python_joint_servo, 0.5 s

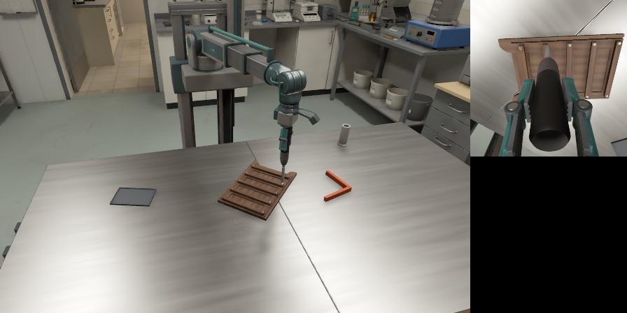R joints -13 92 125 125 0 -91 -34, 741 159 211, 0 1 -100, 73 -69 -1, 31. Torso joints 689. Base. Camera 1616 -243 773, -81 20 -55, 24 97 0
arm.servo_j([-0.225, 1.599, 0.125, 0.125, 0.003, -1.597, -0.587])
arm.gripper.move(0.031)
torso.move(0.689)
base.move(0.000, 0.000, 0.000)

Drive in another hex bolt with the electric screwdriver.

arm.servo_j([-0.228, 1.590, 0.124, 0.124, 0.004, -1.588, -0.584])
arm.gripper.move(0.000)
